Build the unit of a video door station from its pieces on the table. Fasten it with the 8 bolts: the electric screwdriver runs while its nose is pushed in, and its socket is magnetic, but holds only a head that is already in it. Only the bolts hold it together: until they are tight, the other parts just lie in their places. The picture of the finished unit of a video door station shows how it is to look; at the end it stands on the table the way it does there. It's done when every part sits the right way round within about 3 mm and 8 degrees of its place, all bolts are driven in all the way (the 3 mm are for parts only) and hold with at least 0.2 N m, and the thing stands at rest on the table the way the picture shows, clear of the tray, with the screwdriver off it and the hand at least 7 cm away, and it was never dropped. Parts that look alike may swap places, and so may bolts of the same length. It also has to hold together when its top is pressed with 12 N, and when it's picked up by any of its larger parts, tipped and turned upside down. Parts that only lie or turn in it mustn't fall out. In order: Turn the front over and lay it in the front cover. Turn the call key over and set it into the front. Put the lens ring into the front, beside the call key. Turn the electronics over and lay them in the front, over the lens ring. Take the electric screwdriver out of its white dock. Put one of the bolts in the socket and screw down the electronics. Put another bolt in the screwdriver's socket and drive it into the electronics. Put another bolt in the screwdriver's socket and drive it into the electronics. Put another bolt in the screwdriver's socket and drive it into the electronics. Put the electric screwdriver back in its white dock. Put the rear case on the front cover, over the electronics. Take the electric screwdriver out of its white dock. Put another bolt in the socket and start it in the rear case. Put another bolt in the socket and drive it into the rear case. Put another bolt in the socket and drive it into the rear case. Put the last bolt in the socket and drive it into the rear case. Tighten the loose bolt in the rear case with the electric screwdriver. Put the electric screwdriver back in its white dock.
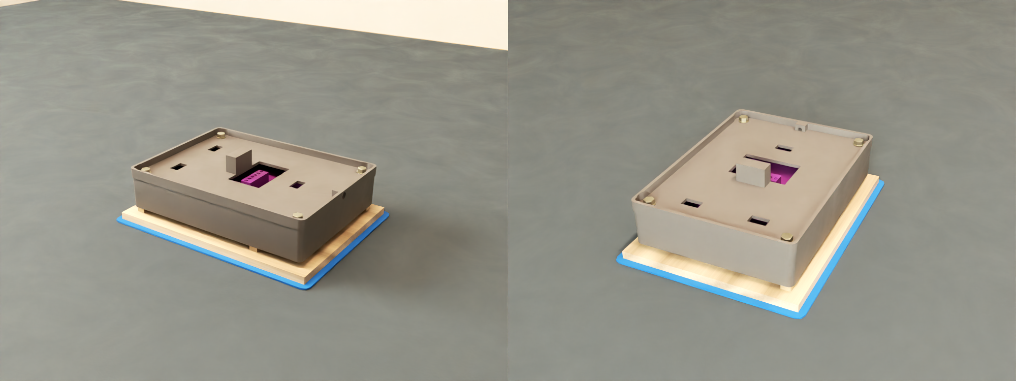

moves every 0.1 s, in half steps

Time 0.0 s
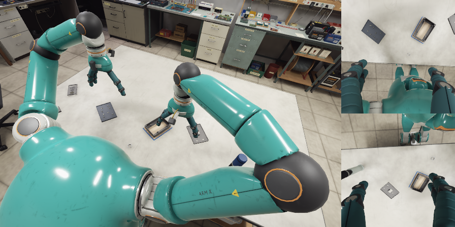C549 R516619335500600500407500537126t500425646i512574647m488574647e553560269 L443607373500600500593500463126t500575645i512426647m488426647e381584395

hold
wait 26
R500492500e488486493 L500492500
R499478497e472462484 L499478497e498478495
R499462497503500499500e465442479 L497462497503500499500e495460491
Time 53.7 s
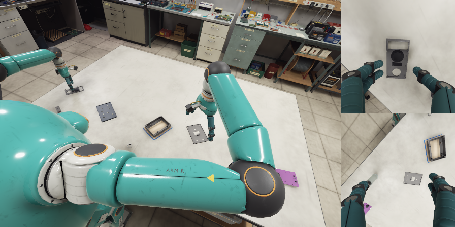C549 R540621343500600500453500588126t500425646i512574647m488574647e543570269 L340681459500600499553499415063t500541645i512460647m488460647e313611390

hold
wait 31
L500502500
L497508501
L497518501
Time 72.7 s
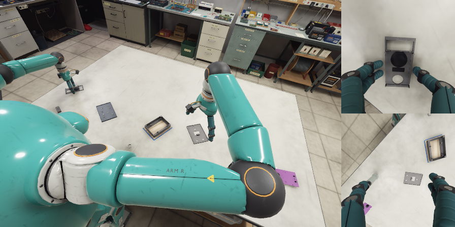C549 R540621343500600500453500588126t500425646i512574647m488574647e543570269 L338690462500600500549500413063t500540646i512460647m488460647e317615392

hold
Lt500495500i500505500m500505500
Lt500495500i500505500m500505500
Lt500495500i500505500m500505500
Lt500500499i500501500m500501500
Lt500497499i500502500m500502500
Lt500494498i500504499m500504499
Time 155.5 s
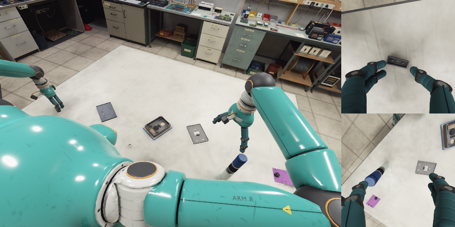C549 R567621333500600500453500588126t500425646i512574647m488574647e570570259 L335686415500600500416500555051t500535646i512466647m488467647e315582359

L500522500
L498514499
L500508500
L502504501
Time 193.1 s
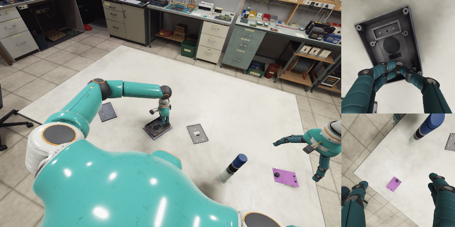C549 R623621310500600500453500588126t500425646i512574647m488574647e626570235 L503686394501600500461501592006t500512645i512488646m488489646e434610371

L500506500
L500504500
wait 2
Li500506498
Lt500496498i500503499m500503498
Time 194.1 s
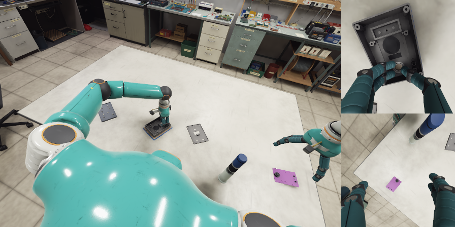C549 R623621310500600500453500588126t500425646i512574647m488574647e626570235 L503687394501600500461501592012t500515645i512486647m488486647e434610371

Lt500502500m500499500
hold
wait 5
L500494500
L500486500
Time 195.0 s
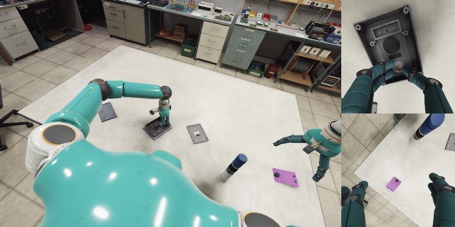C549 R623621310500600500453500588126t500425646i512574647m488574647e626570235 L503686394501600500461501592015t500517645i512485647m488484647e434610371

L500472500
L500464500
L500468500
L500478500
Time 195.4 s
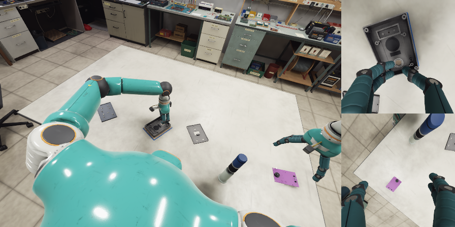C549 R623621310500600500453500588126t500425646i512574647m488574647e626570235 L503679394501600500461501592015t500517645i512485647m488484647e433607371

L500488500
hold
L500500500
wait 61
R502502501500504500500t500504500i500497500m500497500 L496496498500498500500
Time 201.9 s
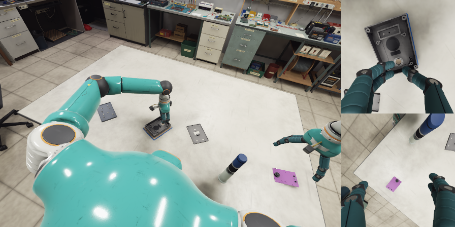C549 R623621310500600500454500589126t500425646i512574647m488574647e626570235 L503678394501600500461501592015t500517645i512485647m488484647e433606372

R506506500500512500500t500508503i500494502m500494502 L486488498500492500500
R513512501500524500500t500517505i500487504m500487504 L470478498500482500500
R518520503499542502500t500529505i500477505m500477505 L454466496500472500500
R524526504501556503500t500527503i500479504m500479504 L437452495500464500500
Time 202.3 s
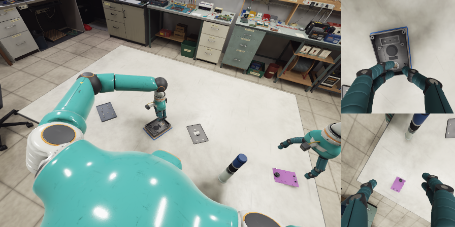C549 R626625310499600500476500597090t500449651i512556651m488556651e627571236 L495672394501600500447500585015t500517645i512484647m488484647e426604371

R529530503501564503500t500526499i500479501m500479501 L424444494499458502500
R533534503499570502500t500512498i500489499m500489499 L418438494499454502500
R533536503499572502500t500513496i500488498m500488498 L415438495498452499500e420452478
R534536506499574502500t500507495i500492496m500492496 L415438495498452499500
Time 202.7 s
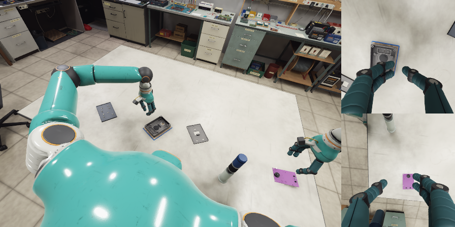C549 R634632311498600500528500596052t500469648i512538650m488538650e627573236 L477659392501600500421500561015t500517645i512484647m488484647e409595368

R533536505498574504500t500483497i500500496m500500496 L415436495499452502500
R533536505498572504500t500498498i500493497m500493497 L416436493499452502500
R534534506497572501500t500494499i500502499m500502499 L418436494497452501500
R533536505497572501500t500498499i500504499m500504499 L418436494498452499500
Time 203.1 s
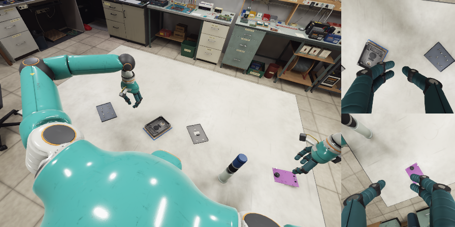C549 R641640312496600500574503567054t500463646i512535647m488535647e628577239 L459645391500600500404500529015t500517645i512484647m488484647e393585359

R533536505498572504500 L418438494500454500500
R533534503497572503500 L416436493499454502500
R533536505497574503500i500502500m500502500 L416436493499452502500
R534536506497574503500e502514516 L419438492500454500500
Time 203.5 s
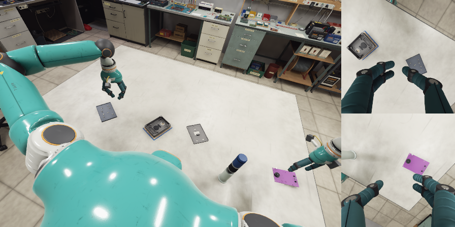C549 R648648313493600501598507517063t500459646i512540647m488540647e629581241 L441631389500600501400500493015t500517645i512484647m488484647e381575347

R534536506497572503500 L425442493498458499500
R534532506495572502500 L439452496497464501500
R532542502494572504500 L458472497499476502500
R534536506495572502500 L475478503502486501500
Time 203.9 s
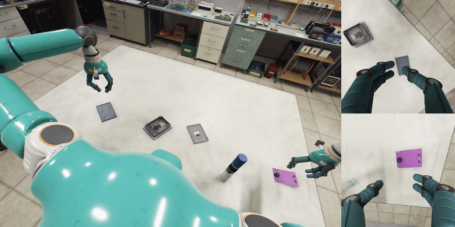C549 R655656314491600502593509463064t500459646i512540647m488540647e630586246 L429622388500600500404500471015t500517645i512484647m488484647e375568337

R534534506495572502500 L489488500500494500500
R533534505494572504500
R533534505494572504500
R533534505492572503500
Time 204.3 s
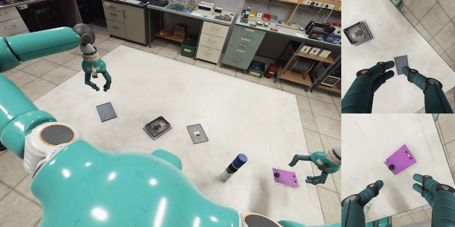C549 R663663315489599502559508420064t500459646i512540647m488540647e630592251 L428621388500600500405500469015t500517645i512484647m488484647e374567336

R533534505492572503500e500520530
R533536505492572503500
R533536505492572503500
R533530505495568502500
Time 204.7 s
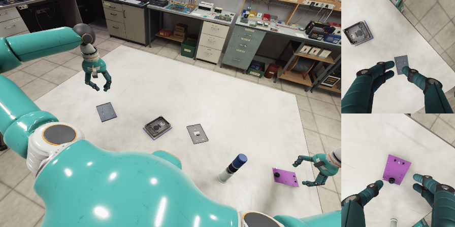C549 R670670317487599503509504400064t500459646i512540647m488540647e629597259 L428621388500600500405500469015t500517645i512484647m488484647e374568336

R527538503492560503500
R521540502492550503500
R514538504496532500500 L499502502
R510532502498518499500
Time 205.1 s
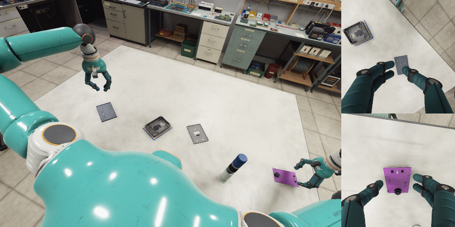C549 R674679317486599503477500403064t500459646i512540647m488540647e627604267 L428621388500600500405500469015t500517645i512484647m488484647e374568336

R506524500
R502516501
hold
hold
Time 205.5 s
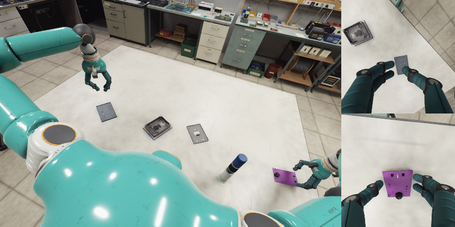C549 R674682317486599503475500403064t500459646i512540647m488540647e626606270 L428621388500600500405500469015t500517645i512484647m488484647e374568337

hold
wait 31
R500506500
R497514501
R497522501
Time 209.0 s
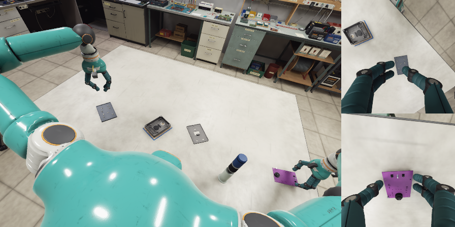C549 R674683317486599503475500403064t500459646i512540647m488540647e625607270 L428621388500600500405500469015t500517645i512484647m488484647e374568337

R497524501500502500500
R497524501
R499520502
R500514500
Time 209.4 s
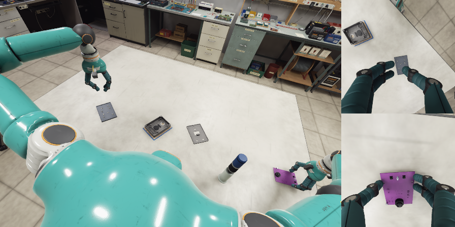C549 R673688317486599503474499403064t500459646i512540647m488540647e624610273 L428621388500600500405500469015t500517645i512484647m488484647e374568337

R499510502
R500506500
hold
hold
Rt500505500i500495500m500495500
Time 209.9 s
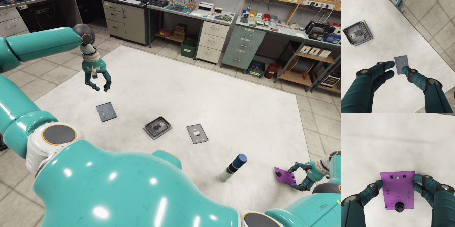C549 R673689317486599503475500403064t500459646i512540647m488540647e623611274 L428621388500600500405500469015t500517645i512484647m488484647e374568337

hold
Rt500505500i500495500m500495500
Rt500505500i500495500m500495500
Rt500505500i500499500m500500499
Rt500505500m500501500
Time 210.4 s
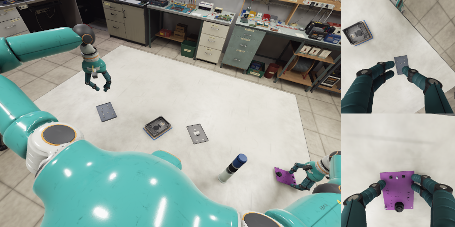C549 R673689317486599503474499403055t500465646i512537647m488537646e623611273 L428621388500600500405500469015t500517645i512484647m488484647e374568337

Rt500504499i500497500m500497500
Rt500508498i500492499m500492499
Rt500513496i500488498m500488498
Rt500514497
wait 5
R500498500501496498500
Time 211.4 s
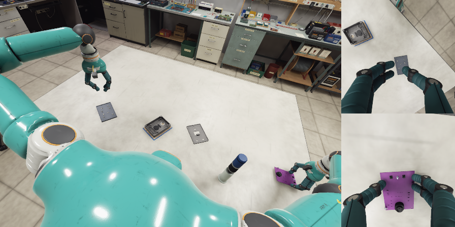C549 R673689317486599503475499403054t500465645i512537647m488537647e623611274 L428621388500600500405500469015t500517645i512484647m488484647e374568337

R498492499501490498500
R498484495500478500500
R494480493500462500500
R490480492500448500500
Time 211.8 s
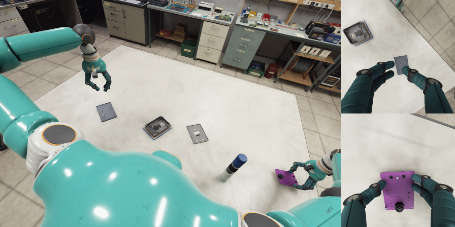C549 R672686316487599500497500400054t500465645i512537647m488537647e625609270 L428621388500600500405500469015t500517645i512484647m488484647e374568336

R487484490500440500500
R483490489500434500500e508482480
R481494488499432502500
R479496487499432502500
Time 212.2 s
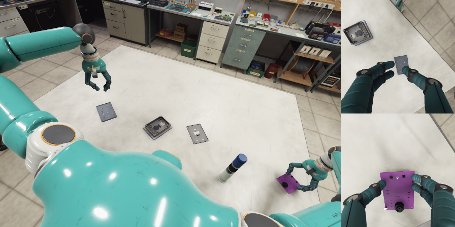C549 R669684314488599493545499411054t500465645i512537647m488537647e627605266 L428621388500600500405500469015t500517645i512484647m488484647e374568336

R476502486500434500500
R478500486503438497500
R479500487508446497500
R485500489512456492500
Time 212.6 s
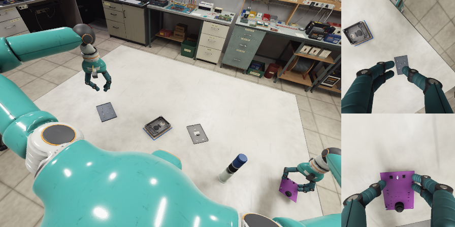C549 R664684311494600493579500439054t500465645i512537647m488537647e629602257 L428621388500600500405500469015t500517645i512484647m488484647e374568337

R490500494518466488500e508468445
R492498494522474488500
R493494495527480487500
R495490496530482486500
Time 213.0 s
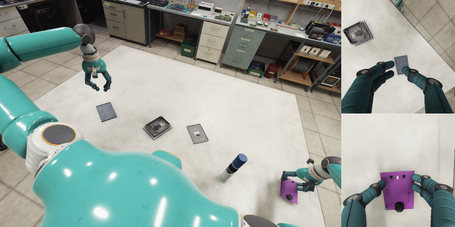C549 R663683310504599510590501455054t500465645i512537647m488537647e630595245 L428621388500600500405500469015t500517645i512484647m488484647e374568336

R495486496530482486500
R493486495529480488500
R495484496531480489500
R497484497532482492500
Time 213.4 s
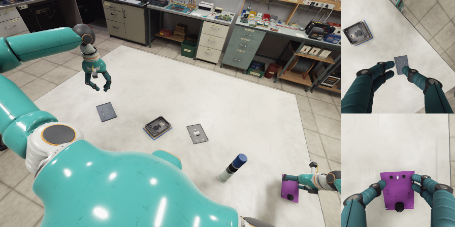C549 R662680310510594533595500469054t500465645i512537647m488537647e629587234 L428621388500600500405500469015t500517645i512484647m488484647e374568336

R495484496532482492500
R495484496531480493500
R495484496531482493500
R499486497528484495500
